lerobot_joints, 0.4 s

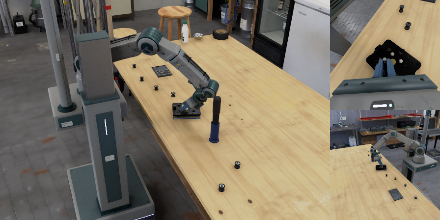R joints 138 61 17 78 5 81 -155, -177 -419 52, 61 30 -74, 46 -89 2, 11. Torso joints 496. Base. Camera -1564 210 1006, 79 -30 -54, -36 -93 -1
{"j1.pos": 137.6, "j2.pos": 60.7, "j3.pos": 17.0, "j4.pos": 77.8, "j5.pos": 5.1, "j6.pos": 80.8, "j7.pos": -154.5, "grip.pos": 10, "t1.pos": 495.9, "forward.pos": 0.0, "left.pos": 0.0, "turn_left.pos": 0.0}

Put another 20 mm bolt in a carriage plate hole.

{"j1.pos": 137.6, "j2.pos": 60.9, "j3.pos": 16.9, "j4.pos": 77.3, "j5.pos": 5.0, "j6.pos": 81.0, "j7.pos": -154.5, "grip.pos": 0, "t1.pos": 495.8, "forward.pos": -0.1, "left.pos": -0.1, "turn_left.pos": 0.0}
